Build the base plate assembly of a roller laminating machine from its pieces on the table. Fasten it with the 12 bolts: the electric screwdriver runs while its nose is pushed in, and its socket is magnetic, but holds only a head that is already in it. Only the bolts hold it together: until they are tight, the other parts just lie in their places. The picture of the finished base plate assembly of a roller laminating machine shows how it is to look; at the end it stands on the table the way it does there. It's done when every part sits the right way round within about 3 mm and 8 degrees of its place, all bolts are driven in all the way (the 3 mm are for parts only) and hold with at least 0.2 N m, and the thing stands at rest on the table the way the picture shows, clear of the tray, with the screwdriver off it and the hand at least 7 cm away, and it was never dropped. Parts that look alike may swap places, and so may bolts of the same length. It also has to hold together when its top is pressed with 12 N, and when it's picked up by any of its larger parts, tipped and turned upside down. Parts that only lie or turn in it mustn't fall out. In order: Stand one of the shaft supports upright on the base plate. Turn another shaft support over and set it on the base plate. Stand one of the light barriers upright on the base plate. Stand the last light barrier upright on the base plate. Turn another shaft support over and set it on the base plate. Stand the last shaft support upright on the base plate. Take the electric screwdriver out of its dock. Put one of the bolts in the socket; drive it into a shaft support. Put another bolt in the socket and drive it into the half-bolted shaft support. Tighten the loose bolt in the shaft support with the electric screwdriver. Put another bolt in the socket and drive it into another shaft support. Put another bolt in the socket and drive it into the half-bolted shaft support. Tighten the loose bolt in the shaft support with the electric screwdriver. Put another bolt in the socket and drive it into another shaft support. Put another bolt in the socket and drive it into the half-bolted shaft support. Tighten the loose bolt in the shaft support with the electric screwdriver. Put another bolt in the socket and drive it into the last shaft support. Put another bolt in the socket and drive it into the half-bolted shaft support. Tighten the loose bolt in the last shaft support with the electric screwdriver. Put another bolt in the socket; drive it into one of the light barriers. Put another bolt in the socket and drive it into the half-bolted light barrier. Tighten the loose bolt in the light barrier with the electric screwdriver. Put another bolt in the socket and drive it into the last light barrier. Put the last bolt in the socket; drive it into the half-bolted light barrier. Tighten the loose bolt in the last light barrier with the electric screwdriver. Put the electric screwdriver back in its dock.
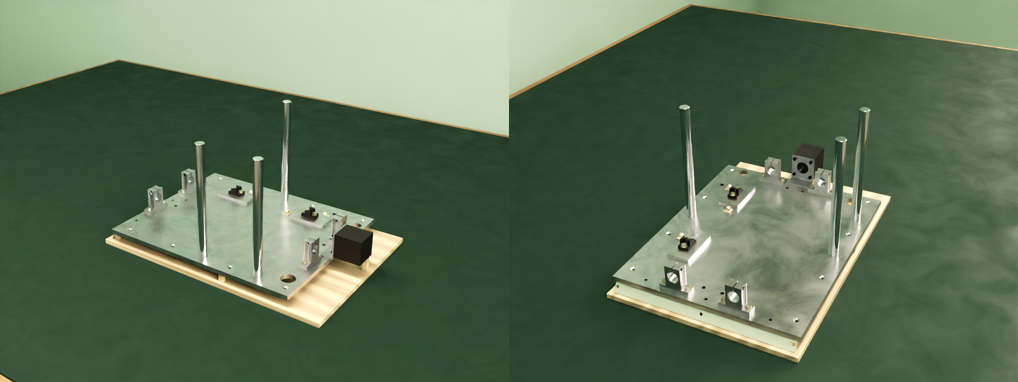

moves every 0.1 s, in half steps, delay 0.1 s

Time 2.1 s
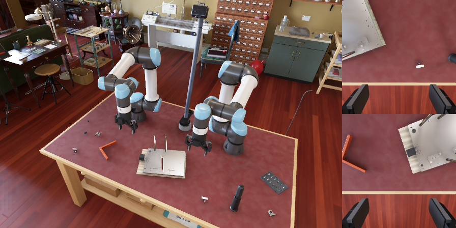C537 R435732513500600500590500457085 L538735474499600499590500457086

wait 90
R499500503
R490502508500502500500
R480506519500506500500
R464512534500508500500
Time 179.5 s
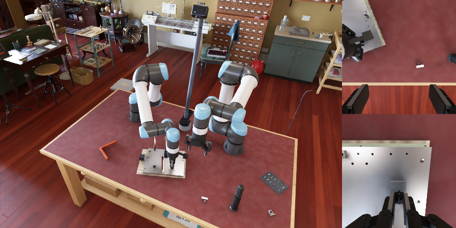C537 R505798501500600500490500400012 L538735474499600499590500457086

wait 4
R500504500
R500506500
R500508500
R499508498
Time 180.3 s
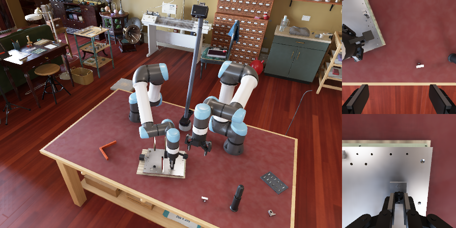C537 R505799501500600500490500400012 L538735474499600499590500457086

R500506500
R500502500
R500502500
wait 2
R500502500500500500515
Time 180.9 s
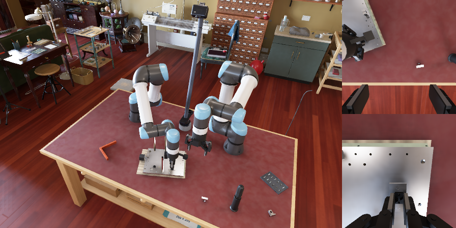C537 R505800501500600500490500400012 L538735474499600499590500457086

R500502500500500500507
hold
hold
hold
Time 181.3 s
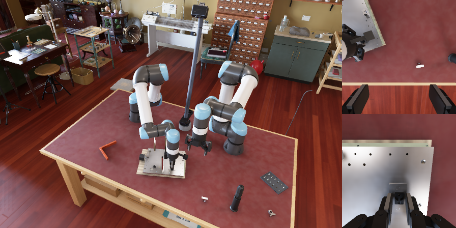C537 R505800501500600500490500400019 L538735474499600499590500457086

hold
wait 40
R500496500 L503504492502500499500
R500490500 L506512483506498498493
R500478500 L511524468513496495500
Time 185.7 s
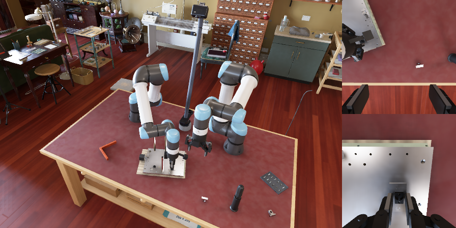C537 R505800501500600500490500400019 L538736473500600500591500458086

R500468500500498500505 L514534455516496491488
R496454501500490500500 L518550443522496489500
R494440502501478497500 L519560436527494487492
R490426506503464497500 L519570434529492486500
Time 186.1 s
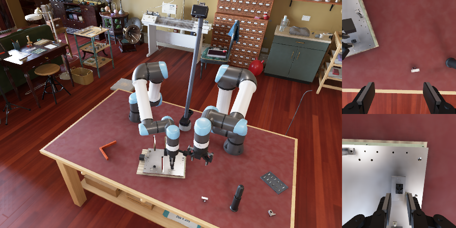C537 R504791501501600500496500400024 L542745462506599514592500461064

R485414510505452496507 L517574439528494489493
R476406516504440494500 L514580445530494488500
R470406521503434492506 L516584448530492488495
R463408526501432491500 L514586454529492491500
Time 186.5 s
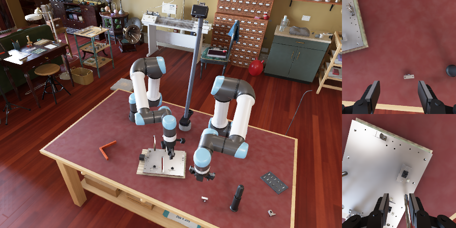C537 R500772504504600503535501406037 L545762449514592536594499466052

R456414531501432491506 L513586456529494491500
R448418536500432489500 L511588459529494491500
R443426540500434489506 L512586465527494491500
R437432543497432488500 L511580474525494492500
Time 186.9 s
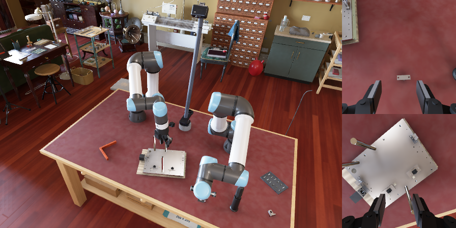C537 R490754511510599505576496436048 L548781439517581556596500471053

R434440544496432489506 L509570485521494494500
R429446548493434488500 L507550497512496497500
R426450551493434488506 L507536506506498500500
R422456553491434489500 L503520507
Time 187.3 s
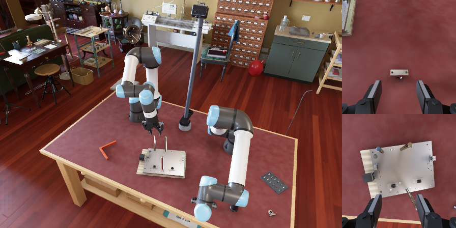C537 R475741521516599506597485482058 L550795437518572567597500474053

R420464552488434487504 L503512507
R416470553487434488500 L501504504500500500500
R414476554485434489500
R415482556483434490500
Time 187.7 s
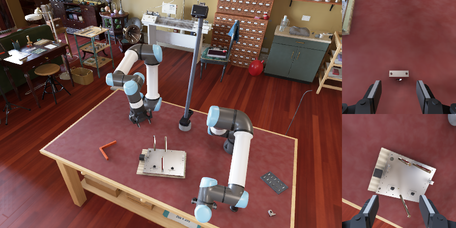C537 R457733533522597506592477533061 L551797438518571568597500474053

R417488555481436490500
R413494557479436491500
R411502557477436492504
R415510556475436493500
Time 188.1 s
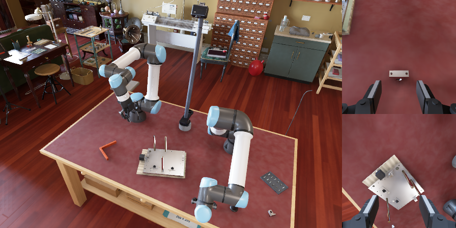C537 R438731545528596502562480576061 L551797438518571568597500474053

R420518554476440495497
R429524548479444496500
R446526537481454497500
R463524526487468499500
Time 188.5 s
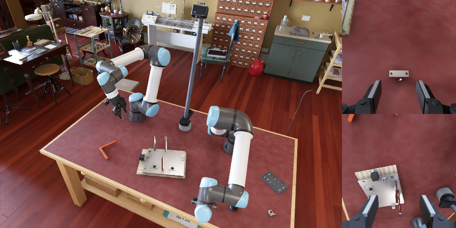C537 R422735556533594498523494597062 L551797438518571568597500474053

R476518516491480499500
R488510507496490501500
hold
hold
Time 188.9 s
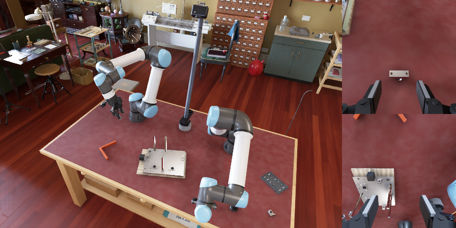C537 R418738559534594497509500600062 L551797438518571568597500474053

hold
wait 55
L501502502500502500500
L500506504
L501512508500502500500
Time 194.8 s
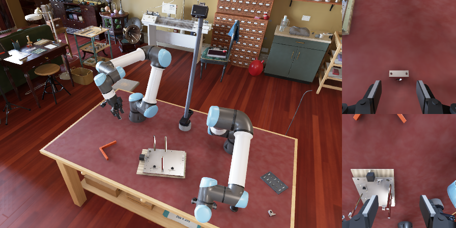C537 R418738559534594497510500600062 L551797438518571568596500473053

L503516514
L504516516500502500500
L503514514
L504512511
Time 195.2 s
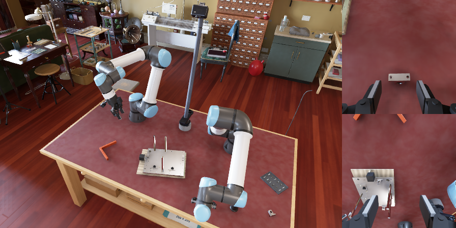C537 R418738559534594497510500600062 L551800441519571567596500472053

L503508507500500500481
hold
hold
hold
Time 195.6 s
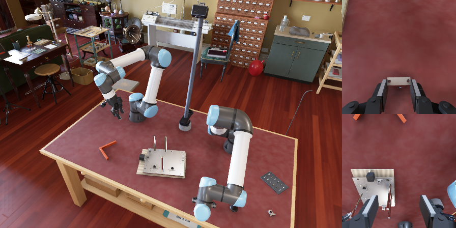C537 R418738559534594497510500600062 L552802443520571567596500472035

L500500500500500500490
L500500500500500500490
L500500500500500500490
hold
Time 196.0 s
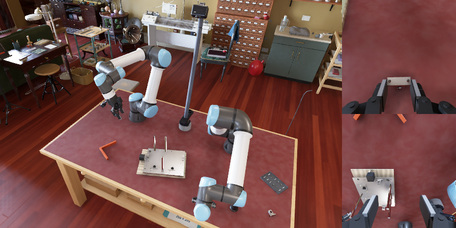C537 R418738559534594497510500600062 L552802443520571567596500472034

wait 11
L500498500
L500494500
L500486500496500501500
L501482502492500501500
L501482504481500506500
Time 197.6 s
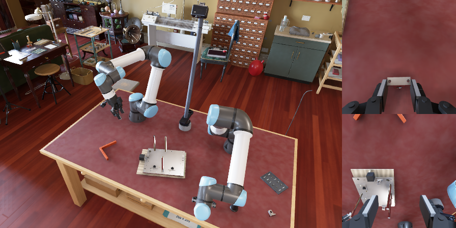C537 R418738559534594497510500600062 L552801443519572567596500472034

L502486506467500509500
L503492507448500515500
L502500510434500518500
L503504512425502522500
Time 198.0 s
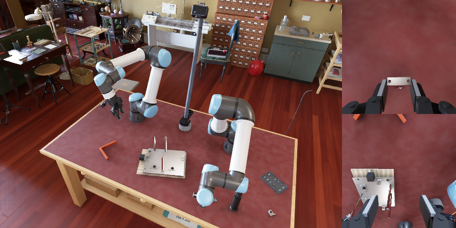C537 R418738559534594497510500600062 L552798444514587548596500472034

L504506511421502523500
L504506511421500523500
L503508512423500523500
L503508512428500520500
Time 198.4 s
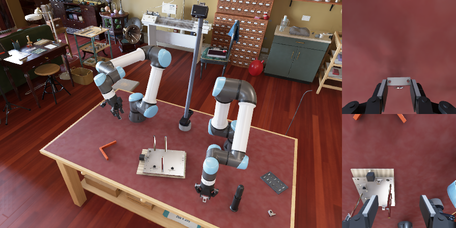C537 R418738559534594497510500600062 L553799446498600494596500472034

L502508510435500520500
L501510508440500518500
L502514506448500515500
L502516506460500512500
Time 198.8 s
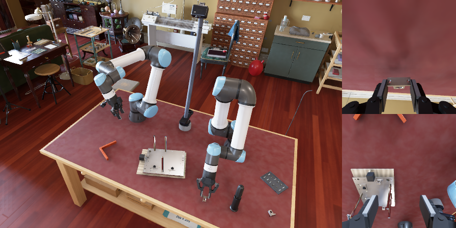C537 R418738559534594497510500600062 L553800448485584448596500472034

L501518504475500508500
L498518501487500505500
L497516499
L500510500
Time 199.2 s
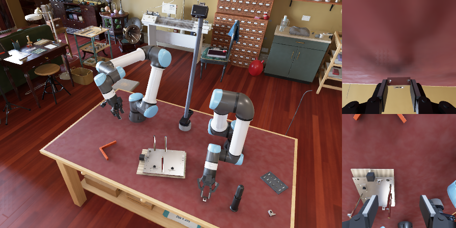C537 R418738559534594497510500600062 L554803449480571432596500472034

hold
hold
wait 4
L500502500
L500504500
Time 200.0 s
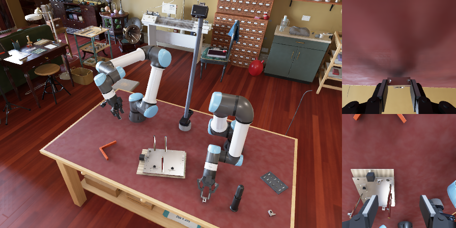C537 R418738559534594497510500600062 L554804449480570432596500472034

L500508500
L500508500
L500506500
L500504500
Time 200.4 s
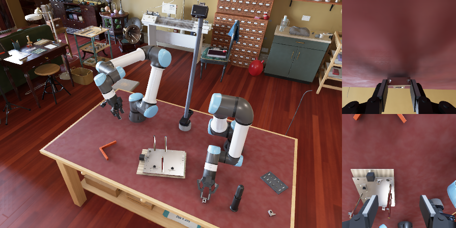C537 R418738559534594497510500600062 L554806449480571432596500472034

hold
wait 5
L500502500
hold
hold
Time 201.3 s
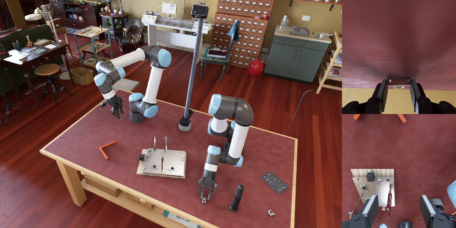C537 R418738559534594497510500600062 L554806449480570432596500472034

hold
hold
hold
hold
L500504500
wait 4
L500504500500500500515
hold
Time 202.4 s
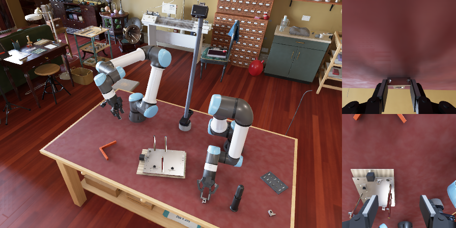C537 R418738559534594497510500600062 L554806449480570432596500472034

hold
hold
hold
hold
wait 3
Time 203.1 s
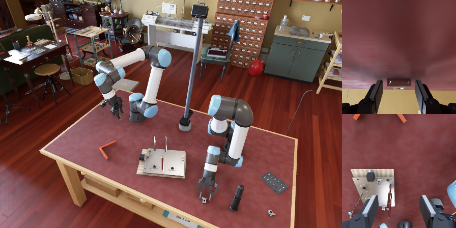C537 R418738559534594497510500600062 L554807449480570432596500472050

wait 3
L498496501
L499492503
L502484506
L503478507
L503468507502500499500
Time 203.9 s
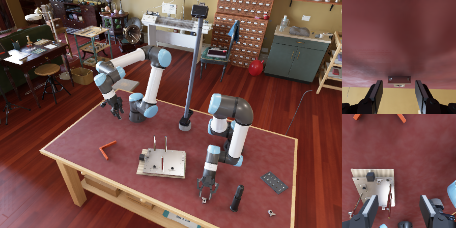C537 R418738559534594497510500600062 L554805450480570432596500472050

L503464507504500499503
L501466504511500496503
L499476498521500494495
L496484491535500490500
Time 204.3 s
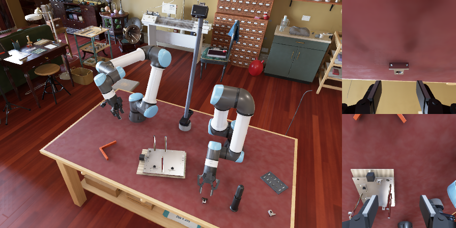C537 R418738559534594497510500600062 L554798451481573434596500472053

L494492485548500485496
L494494479560500482500
L495498478565500480496
L495498478567502479500
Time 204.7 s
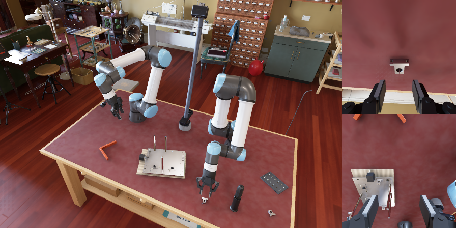C537 R418738559534594497510500600062 L553797447489592462596500472041

L493500477568500481500
L492502475568500481500
L494504474570500480500
L495504478567500479500
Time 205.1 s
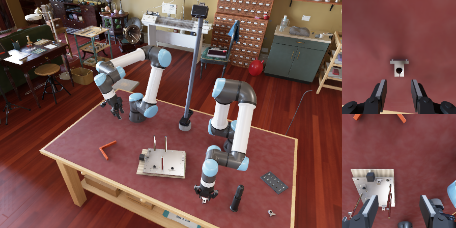C537 R418738559534594497510500600062 L551796441503599510596500471038

L495504478565500480503
L495508483558500483503
L498514490549498487497
L500518500535498490500
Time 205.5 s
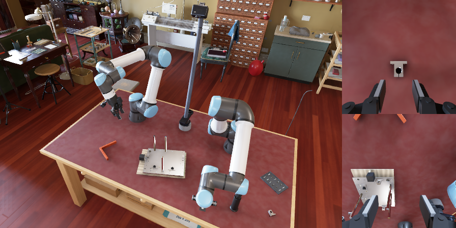C537 R418738559534594497510500600062 L550797436516583553596500471041

L503520507521500494500
L502518510512500497500
L504514509
hold
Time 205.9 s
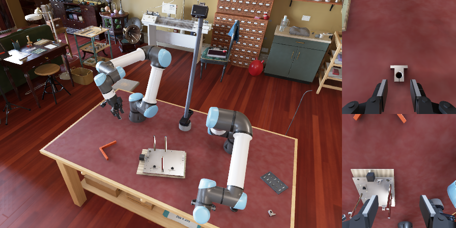C537 R418738559534594497510500600062 L550800437519572567596500472035

hold
hold
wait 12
L500504504
L501506508
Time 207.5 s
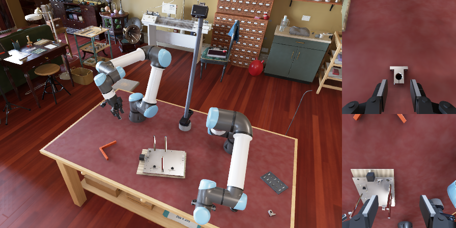C537 R418738559534594497510500600062 L551801438519571567596500472035

L503512514499502498500
L505516517
L506518519
L505516517
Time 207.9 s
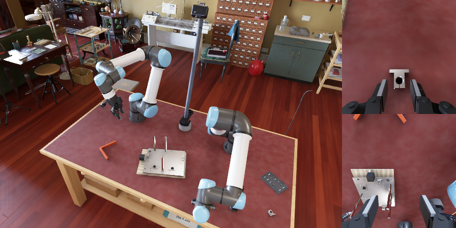C537 R418738559534594497510500600062 L551804441521571567596500471035

L503512514
L503508507498500501482
hold
hold
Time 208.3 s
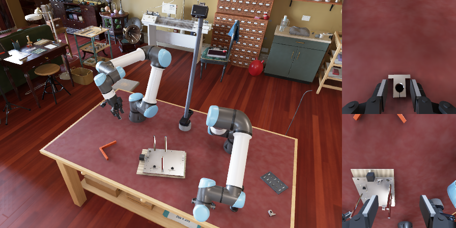C537 R418738559534594497510500600062 L552806444520572567596500471032

hold
L500500500500500500491
L500500500500500500491
L500500500500500500491
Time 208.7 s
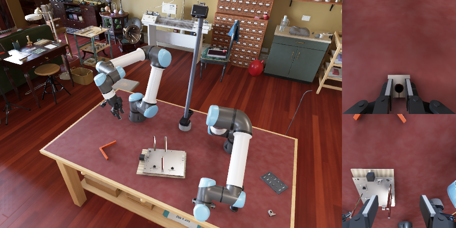C537 R418738559534594497510500600062 L552806444520572567596500471018

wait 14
L500498500
L498492501
L501486502498500501500
L501480502493500503500
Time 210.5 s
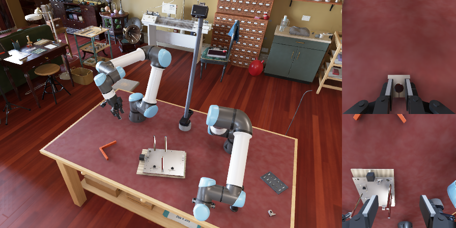C537 R418738559534594497510500600062 L552805444520572566596500471017

L501480502479500506500
L501484504463500511500
L502490506446500515500
L500494506433500521500
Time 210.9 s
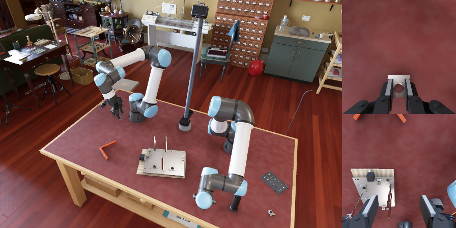C537 R418738559534594497510500600062 L552802444516585551596500471017

L501498508425500522500
L503500507423500523500
L503498507421500523500
L504498509421500523500
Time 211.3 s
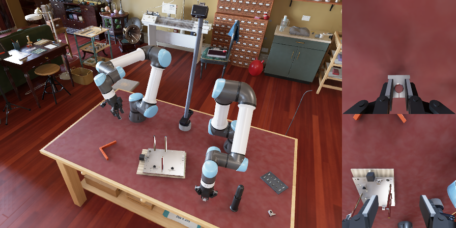C537 R418738559534594497510500600062 L553801446500600499596500472017

L502498510427500521500
L501500508433500521500
L502504506440500518500
L502508506450500516500
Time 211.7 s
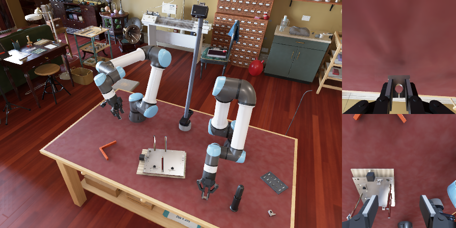C537 R418738559534594497510500600062 L553800448485585449596500472017

L500512504466500512500
L499516503479500506500
L500516500488500503500
L499514498
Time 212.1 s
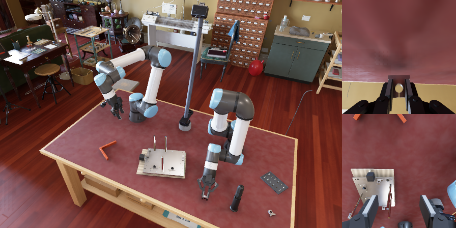C537 R418738559534594497510500600062 L554802449480570432596500472017

hold
hold
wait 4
L501502502
hold
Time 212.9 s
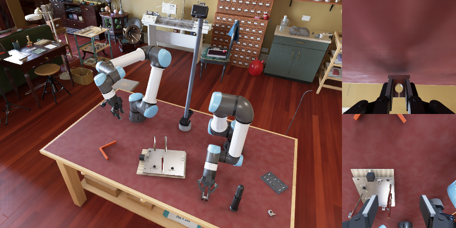C537 R418738559534594497510500600062 L554803449480569431596500472017

L500504500
L500508500
L500508500
L499504498
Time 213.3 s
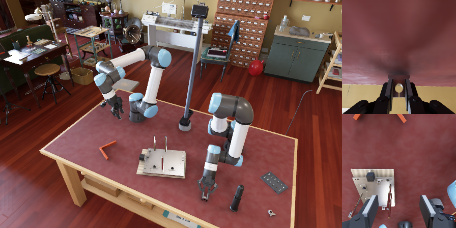C537 R418738559534594497510500600062 L554805449480570431596500472017

L499502498
L500502500
hold
hold
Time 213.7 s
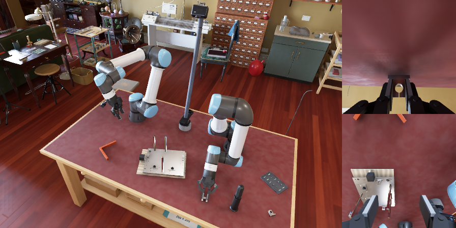C537 R418738559534594497510500600062 L554805449480569431596500472017

hold
hold
hold
L500502500
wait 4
L500504500502500499515
hold
L500502500
hold
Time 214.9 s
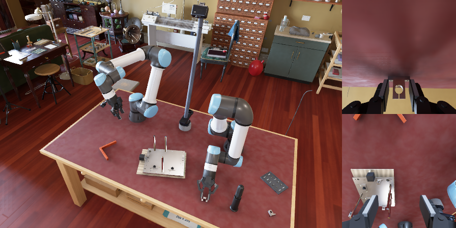C537 R418738559534594497510500600062 L554806449480570431596500472032

hold
hold
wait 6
L501496502
L501492502
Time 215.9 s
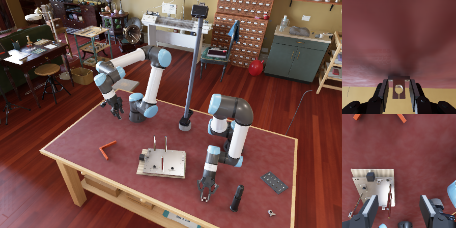C537 R418738559534594497510500600062 L554806449480570431596500472033

L501484504
L501476508
L502468510
L504462511501502497500
